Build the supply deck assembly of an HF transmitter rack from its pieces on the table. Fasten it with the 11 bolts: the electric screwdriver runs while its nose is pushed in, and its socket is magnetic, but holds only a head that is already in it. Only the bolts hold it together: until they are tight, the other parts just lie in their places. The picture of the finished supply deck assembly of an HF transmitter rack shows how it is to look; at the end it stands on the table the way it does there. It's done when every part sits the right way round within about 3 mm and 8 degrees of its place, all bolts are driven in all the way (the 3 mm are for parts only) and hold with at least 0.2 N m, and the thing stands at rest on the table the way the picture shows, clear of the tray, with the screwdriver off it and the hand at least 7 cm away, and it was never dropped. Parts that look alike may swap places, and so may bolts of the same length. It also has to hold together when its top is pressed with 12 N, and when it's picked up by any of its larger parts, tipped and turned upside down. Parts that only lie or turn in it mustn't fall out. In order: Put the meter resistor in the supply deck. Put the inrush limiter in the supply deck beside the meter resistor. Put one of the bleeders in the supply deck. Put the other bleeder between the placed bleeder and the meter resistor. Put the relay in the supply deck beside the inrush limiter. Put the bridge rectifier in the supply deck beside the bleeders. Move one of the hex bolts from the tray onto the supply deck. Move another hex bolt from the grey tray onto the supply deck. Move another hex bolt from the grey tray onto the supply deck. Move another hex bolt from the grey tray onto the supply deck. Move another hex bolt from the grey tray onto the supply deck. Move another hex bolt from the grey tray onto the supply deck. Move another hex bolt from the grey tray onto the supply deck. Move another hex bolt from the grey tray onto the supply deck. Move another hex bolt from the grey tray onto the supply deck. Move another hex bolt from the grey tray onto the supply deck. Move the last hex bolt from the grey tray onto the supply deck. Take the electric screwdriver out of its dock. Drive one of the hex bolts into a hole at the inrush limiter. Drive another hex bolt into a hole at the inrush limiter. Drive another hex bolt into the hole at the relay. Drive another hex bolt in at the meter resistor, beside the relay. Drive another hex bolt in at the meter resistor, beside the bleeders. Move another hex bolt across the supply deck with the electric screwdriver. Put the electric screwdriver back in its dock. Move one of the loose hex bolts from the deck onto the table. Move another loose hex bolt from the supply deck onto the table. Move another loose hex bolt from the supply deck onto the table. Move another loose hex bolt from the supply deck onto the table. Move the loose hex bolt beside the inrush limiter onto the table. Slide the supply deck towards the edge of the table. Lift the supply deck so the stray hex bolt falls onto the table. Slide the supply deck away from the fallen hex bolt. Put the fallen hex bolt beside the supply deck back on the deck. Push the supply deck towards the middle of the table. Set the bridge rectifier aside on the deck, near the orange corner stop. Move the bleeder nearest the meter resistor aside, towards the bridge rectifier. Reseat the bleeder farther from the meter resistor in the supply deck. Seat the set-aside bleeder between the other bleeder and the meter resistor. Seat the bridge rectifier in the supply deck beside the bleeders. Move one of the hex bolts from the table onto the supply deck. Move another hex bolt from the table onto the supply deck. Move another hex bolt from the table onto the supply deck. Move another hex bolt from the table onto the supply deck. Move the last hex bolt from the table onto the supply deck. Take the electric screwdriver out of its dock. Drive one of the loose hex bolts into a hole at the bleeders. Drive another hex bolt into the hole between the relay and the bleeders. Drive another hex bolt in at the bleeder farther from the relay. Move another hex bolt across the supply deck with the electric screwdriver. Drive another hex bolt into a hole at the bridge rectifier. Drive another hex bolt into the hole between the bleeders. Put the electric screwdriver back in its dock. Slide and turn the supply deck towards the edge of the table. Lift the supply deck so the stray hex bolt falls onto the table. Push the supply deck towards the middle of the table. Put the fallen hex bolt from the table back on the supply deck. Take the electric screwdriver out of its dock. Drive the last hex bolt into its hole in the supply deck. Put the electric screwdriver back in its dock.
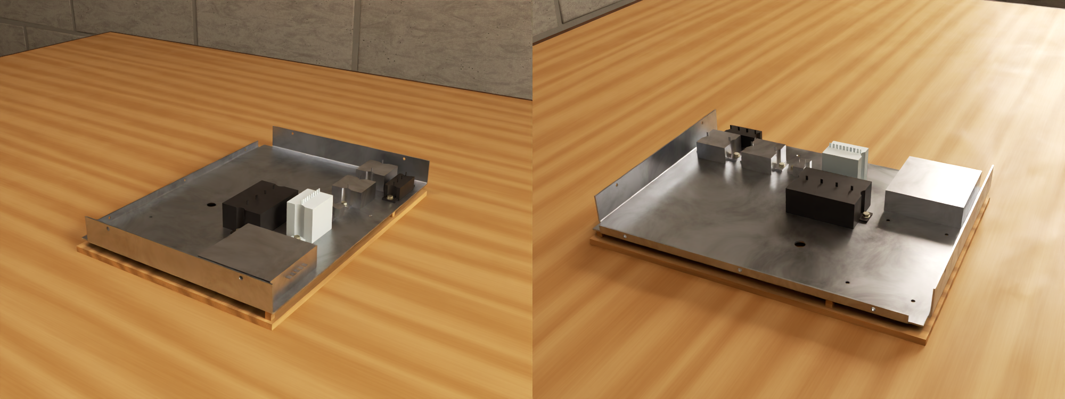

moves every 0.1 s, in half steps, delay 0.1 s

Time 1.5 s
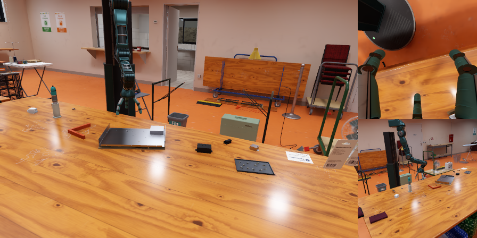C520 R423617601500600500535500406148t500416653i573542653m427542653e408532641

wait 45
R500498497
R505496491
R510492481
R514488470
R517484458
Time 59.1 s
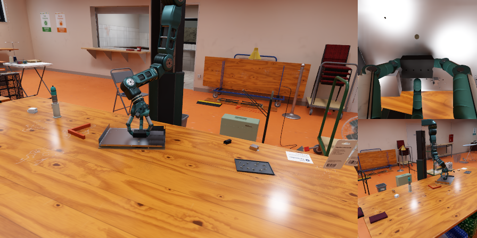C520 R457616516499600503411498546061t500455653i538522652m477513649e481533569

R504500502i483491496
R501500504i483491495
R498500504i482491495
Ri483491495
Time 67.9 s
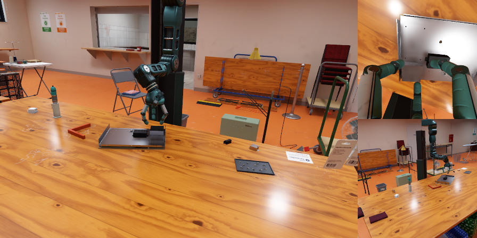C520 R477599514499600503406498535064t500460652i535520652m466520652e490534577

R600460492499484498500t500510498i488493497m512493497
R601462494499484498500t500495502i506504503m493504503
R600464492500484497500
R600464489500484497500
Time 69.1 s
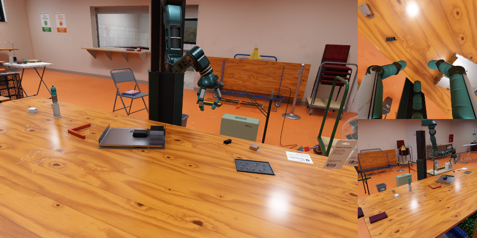C520 R540575506499600501400499499055t500464652i531518653m469518653e497533564

R599466488499482498500
R601466487499484498500
R601464484499484498500
R598460483500484497500
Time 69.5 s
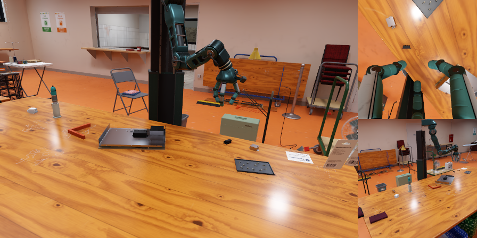C520 R560568503499600500401499487055t500464652i531518653m469518653e508529553

R595460486500484497500
R593460487499484498500
R592464489499484498500
R583468491499486498500
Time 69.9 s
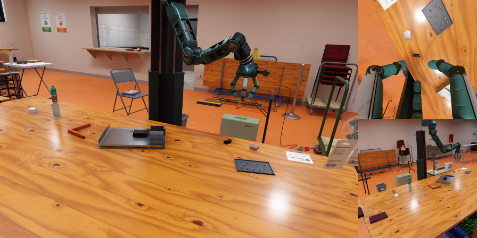C520 R581559500499600500403499475055t500464652i531518653m469518653e522520543

R572474492499488498500
R552480493499490498500
R533486496
R517492499502498499500
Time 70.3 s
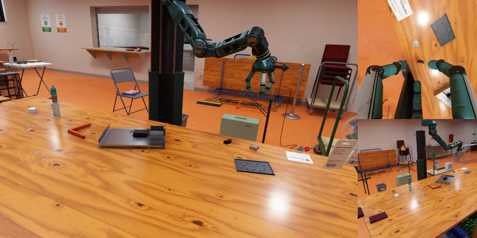C520 R596554498500600500406499466056t500464652i531518653m469518653e534510538

hold
hold
hold
hold
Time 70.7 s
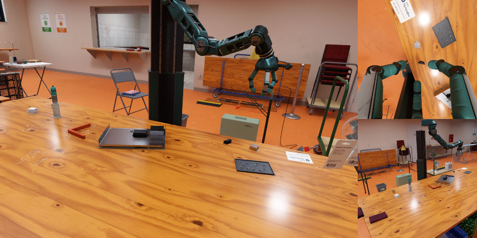C520 R598553498500600500406500465055t500464652i531518653m469518653e535508537

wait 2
R500504500
R500514500e500514500
R500524500e500528500
R500534500e500540500
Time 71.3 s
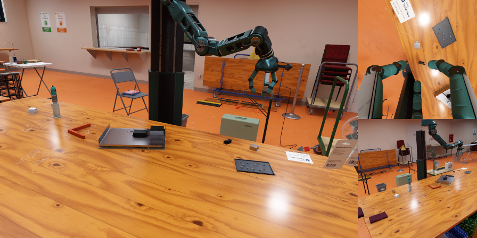C520 R598554498500600500406500466055t500464652i531518653m469518653e535509537

R500542500e500546500
R500552500e498554501
R500560500e500560500
R500566500e500570500
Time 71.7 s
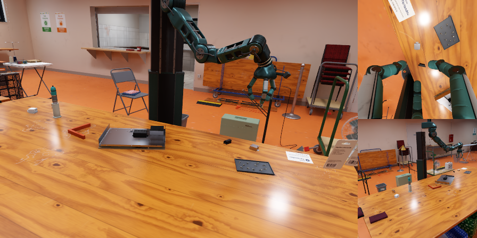C520 R598563498500600500406500466056t500464652i531518653m469518653e535519537

R500570500e502580499
R500574500e503590497
R500576500e505598496
R502574499e508608494
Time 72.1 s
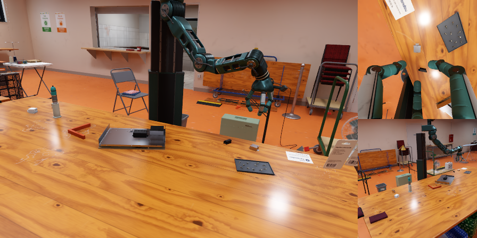C520 R598578498500600500406500466056t500464652i531518653m469518653e534530537

R500572497e509614492
R500568497e509620490
R502564499501498502500e513624487
R503556497e515624487
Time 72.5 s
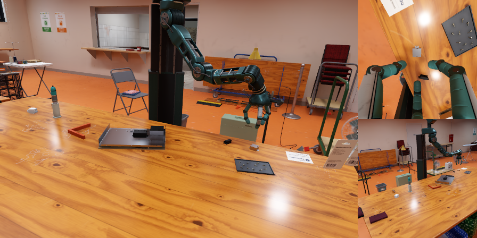C520 R598594498501600499406501466056t500464652i531518653m469518653e533541538

R503548497e517620486
R503538497e516612484
R503528497e516602484
R503518497e516588484
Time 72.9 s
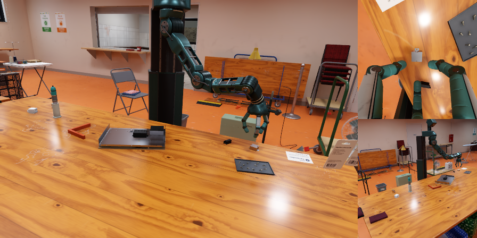C520 R598604499502600499406501466056t500464652i531518653m469518653e533551539

Re514570486
Re514552488
Re511536491
hold
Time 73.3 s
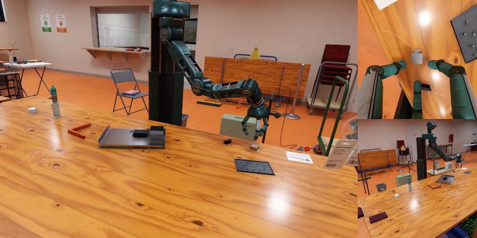C520 R598607498501600499406501465056t500464652i531518653m469518653e534560537

hold
hold
hold
hold
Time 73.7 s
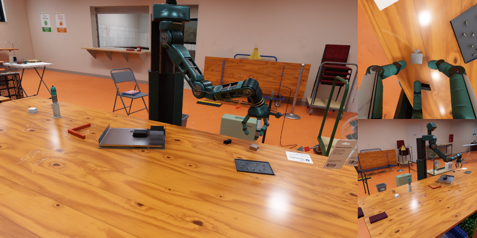C520 R598606498500600500406500465056t500464652i531518653m469518653e535562537

hold
hold
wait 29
R502510499500502500500
R504528499
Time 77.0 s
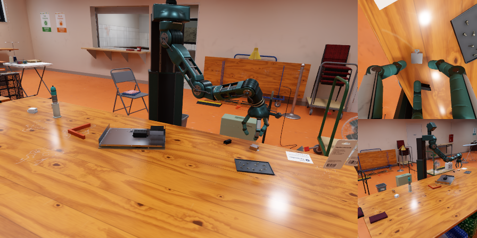C520 R598607498500600500406500465056t500464652i531518653m469518653e535562537

R506540501500502500500
R506544501500504500500
R504534499
hold
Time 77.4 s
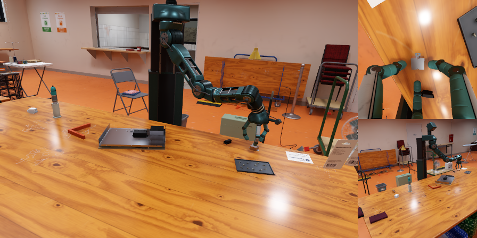C520 R600615498500600500405500468056t500464652i531518653m469518653e535562537

R500502500
hold
hold
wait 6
R500502500
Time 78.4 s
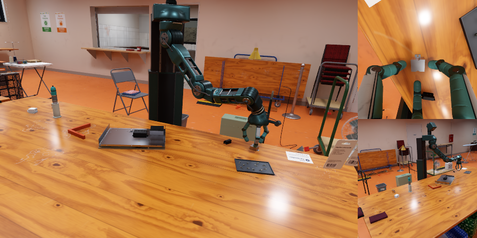C520 R600616498500600500405500468056t500464652i531518653m469518653e535563537

R500506500500502500500
R497512500500504500500
R497516500500504500500
R500518500500504500500
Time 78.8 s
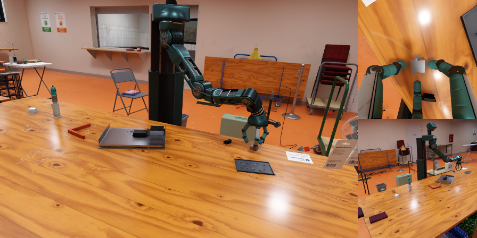C520 R599618498500600500405500469056t500464652i531518653m469518653e535563538

R500518500
R500514500500502500500
R500508500t500502500i498499500m502499500
Ri497498499m503498499
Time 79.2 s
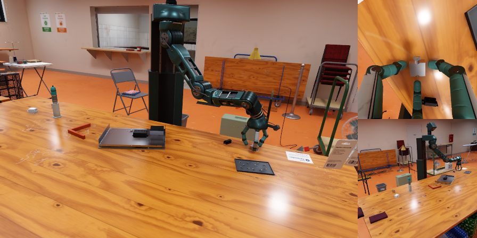C520 R599621498500600500404500471055t500464652i531518653m469518653e535563538

R501500502500498500500t500505499i493496498m507496498
Rt500509497i488493496m511494496
R500500500500498500500t500510497i488493496m511494496
R499500498500498500500t500507498m509495497
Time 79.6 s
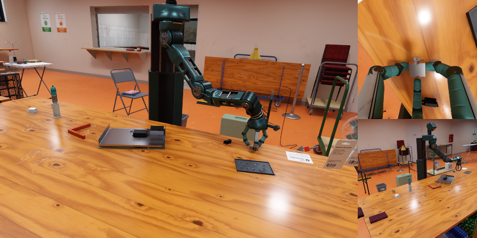C520 R600621498500600500405500470038t500471651i523513650m478513650e535563538

R499500498500496500500t500507498i492495497m506496498
hold
R500500500500498500500t500509498i490494497m504498500
R500500500500498500500m503498500
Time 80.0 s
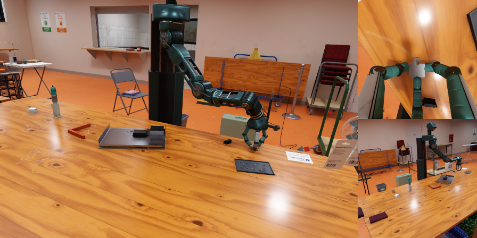C520 R599621498500600500405500468031t500472651i522512650m485509648e535563538

R500500500500496500500
Rt500509497i490494496
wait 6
R499500498i490493496
R499498498
R500490500
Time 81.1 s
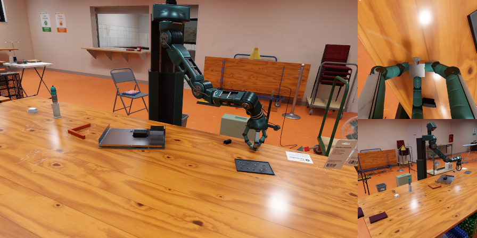C520 R599621498500600500406500466030t500472651i521512651m485508648e535562537

R501482502i490493495
R500468500i490493495
R497458500i490493495
R490452500500504500500m503498498
